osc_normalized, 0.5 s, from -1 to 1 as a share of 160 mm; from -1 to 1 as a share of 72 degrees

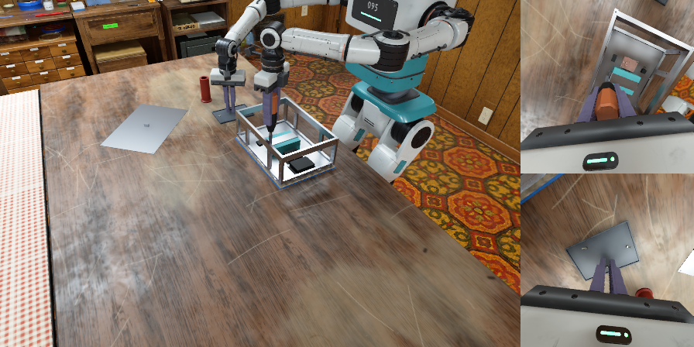R 561 -263 776, -4 -6 -100, 85 -53 0, 9. L 565 86 922, 0 -1 -100, -85 -53 0, 34. Base. Camera 1041 937 1522, -35 -68 -65, -89 46 0

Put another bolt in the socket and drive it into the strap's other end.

[0.000, 0.000, 0.000, 0.000, 0.000, 0.000, 0.85, 0.004, -0.008, 0.207, 0.000, 0.000, 0.000, 0.63, 0.000, 0.000, 0.000]
